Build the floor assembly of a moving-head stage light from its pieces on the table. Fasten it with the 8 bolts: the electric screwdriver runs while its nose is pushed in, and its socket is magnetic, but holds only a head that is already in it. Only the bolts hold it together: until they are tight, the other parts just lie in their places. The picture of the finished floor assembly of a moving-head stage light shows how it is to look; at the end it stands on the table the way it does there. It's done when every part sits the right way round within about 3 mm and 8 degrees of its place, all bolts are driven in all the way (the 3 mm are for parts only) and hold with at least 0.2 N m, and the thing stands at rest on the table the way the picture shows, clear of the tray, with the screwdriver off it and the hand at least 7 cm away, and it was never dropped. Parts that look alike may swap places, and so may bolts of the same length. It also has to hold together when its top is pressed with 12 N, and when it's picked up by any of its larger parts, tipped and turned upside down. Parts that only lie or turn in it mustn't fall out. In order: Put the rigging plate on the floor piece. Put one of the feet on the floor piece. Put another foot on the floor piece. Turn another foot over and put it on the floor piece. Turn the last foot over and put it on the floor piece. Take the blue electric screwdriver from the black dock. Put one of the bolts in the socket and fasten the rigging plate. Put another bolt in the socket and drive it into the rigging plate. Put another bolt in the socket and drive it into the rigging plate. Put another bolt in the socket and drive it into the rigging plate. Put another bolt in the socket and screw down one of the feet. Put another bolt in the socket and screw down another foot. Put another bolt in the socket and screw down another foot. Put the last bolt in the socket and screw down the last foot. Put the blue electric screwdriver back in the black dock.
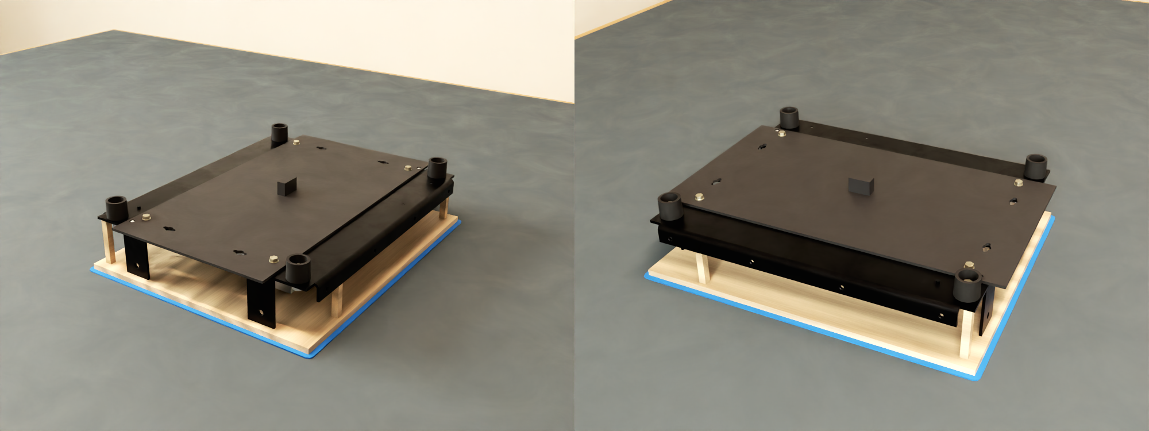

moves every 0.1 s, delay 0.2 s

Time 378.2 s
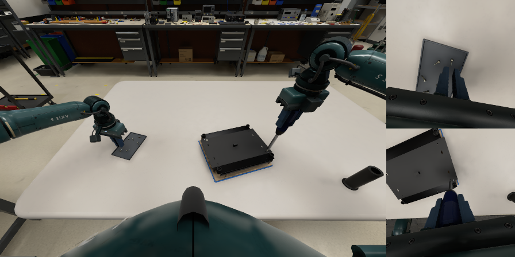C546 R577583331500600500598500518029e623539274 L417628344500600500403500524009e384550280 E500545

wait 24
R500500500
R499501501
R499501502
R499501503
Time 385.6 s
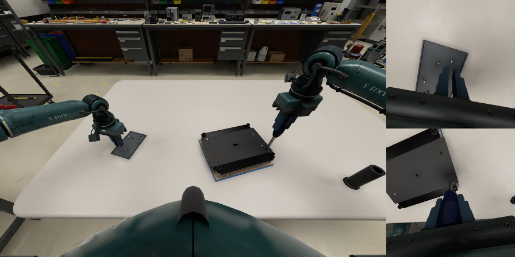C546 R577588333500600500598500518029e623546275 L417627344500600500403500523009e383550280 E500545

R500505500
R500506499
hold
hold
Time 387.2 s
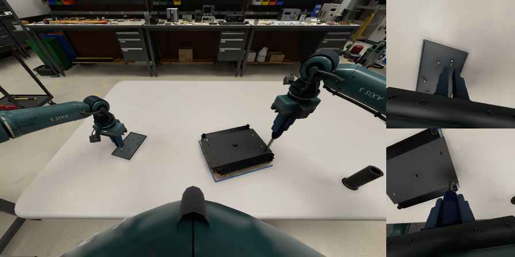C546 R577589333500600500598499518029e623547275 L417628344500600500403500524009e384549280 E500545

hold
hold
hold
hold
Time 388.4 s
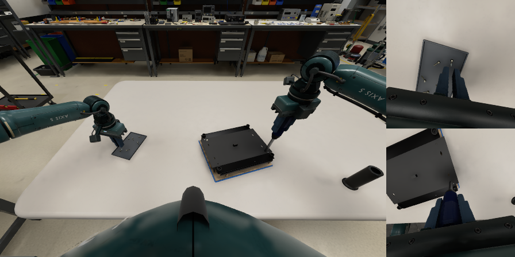C546 R577590333500600501598500518029e623548275 L417628344500600500403500524009e384549280 E500545

R500507500
hold
hold
hold
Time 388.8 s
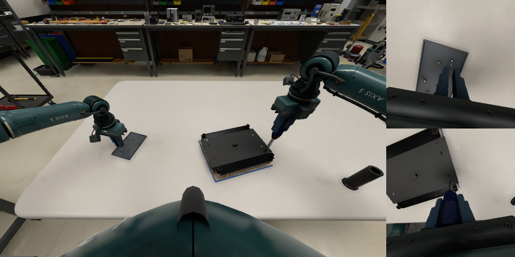C546 R577590333500600501598500518029e623548275 L417628344500600500403500524009e384549280 E500545

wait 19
L500503500
L500505500500499500500
L500506500500498500500
L500506500
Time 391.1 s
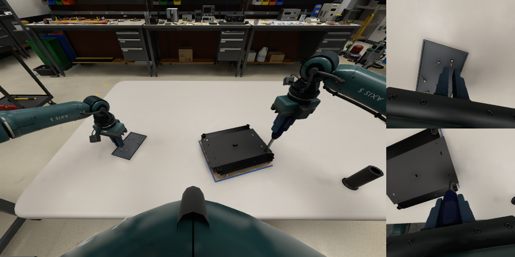C546 R577590333500600501598500518029e623548275 L417628344500600500403500524009e384550280 E500545

L500505500500499500500
L500505500500498500500
L500505500
L500506500500499500500
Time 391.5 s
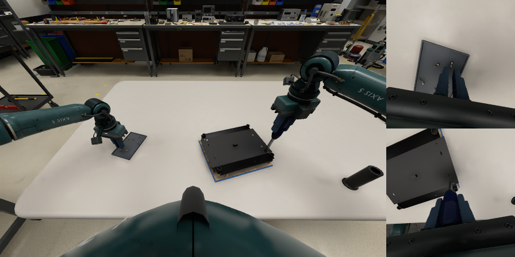C546 R577590333500600501598500518029e623548275 L417631344500600500402500521009e384551280 E500545

L500506500
L500505500
L501505500
L501505500
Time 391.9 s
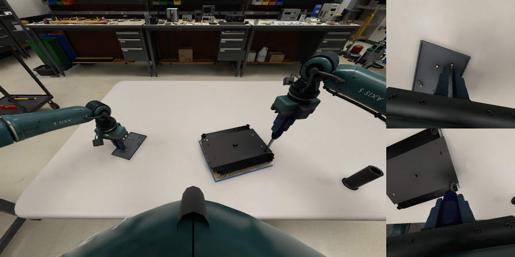C546 R577590333500600501598500518029e623548275 L417633344501600500402501520009e384551280 E500545

L500505501
L500504501
L500500501
hold
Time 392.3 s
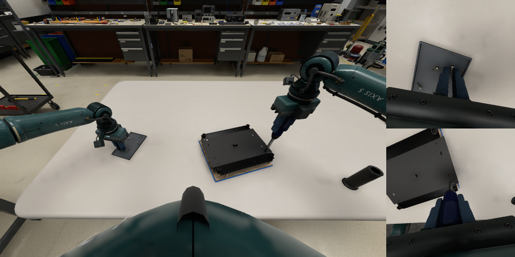C546 R577590333500600501598500518029e623548275 L417634344501600500402501520009e384552281 E500545

hold
hold
hold
hold
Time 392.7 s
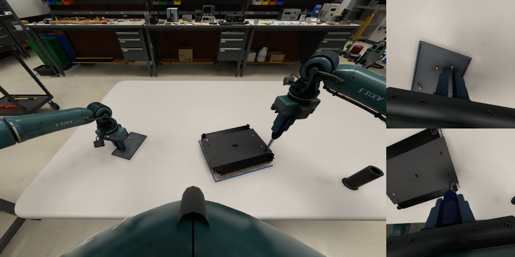C546 R577590333500600501598500518029e623548275 L417634344501600500402500520009e384552281 E500545

hold
hold
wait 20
L500501500500500500497
hold
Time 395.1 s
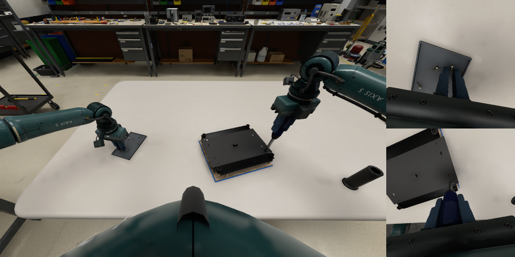C546 R577590333500600501598500518029e623548275 L417634344501600500402501520009e384552280 E500545

hold
L500500501500500500497
hold
hold
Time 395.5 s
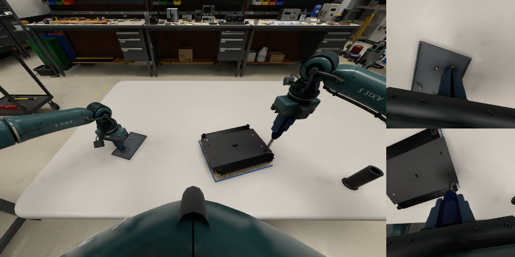C546 R577590333500600501598500518029e623548275 L417634344501600500402501520002e384552280 E500545

L501499500500500500509
L501495500
L500489500
L500485500
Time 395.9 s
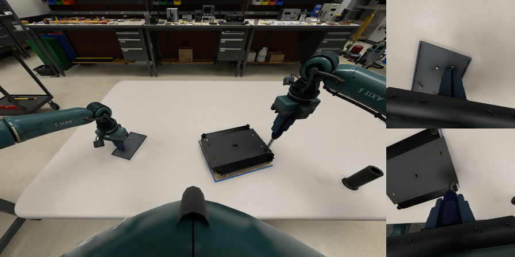C546 R577590333500600501598500518029e623548275 L417634344501600500402501520002e384552280 E500545

L500487500
L501493501
hold
hold
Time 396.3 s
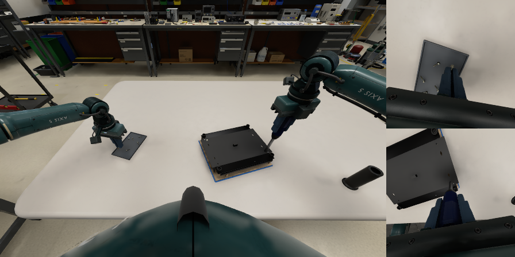C546 R577590333500600501598500518029e623548275 L417628344501600501402501520002e383550279 E500545

hold
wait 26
R500506500 L502498500499497498500
R500505500 L505496500499494496500
R500502499 L511493500497490491500
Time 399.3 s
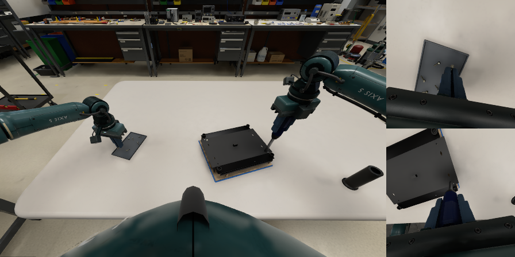C546 R577590333500600501598500518029e623548275 L417628344501600500402501519002e383550279 E500545

R500499499 L517491499496485486500
R500494500 L523489499493479481500
R499489500 L529488499490475478500
R494481500 L532489498487475477500
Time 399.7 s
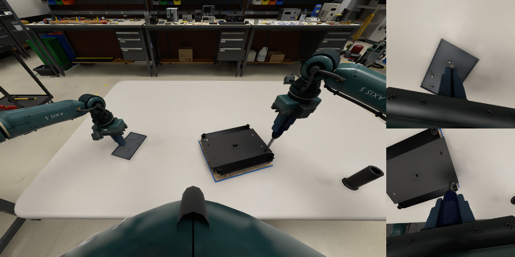C546 R577589333500600501598500518029e623547275 L422625343517598497401517501002e383550278 E500545

R487476500 L533491498485476477500
R477476501 L534493498483477477500
R468478502e485486520 L533493498481478478500
R460480503e481480523 L534493498479479478500
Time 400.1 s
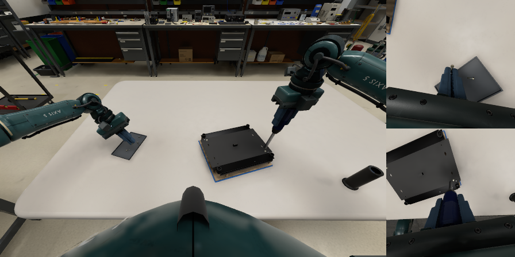C546 R573581333500600500598500518029e621545277 L436620342551586491419544460002e383554278 E500545

R456485503e478478524 L533493499477481479500e508517505
R454490504 L533495498475483479500
R453491505e472484524 L532495498474485479500
R452490505500500501500e470481522 L531492498474488479500
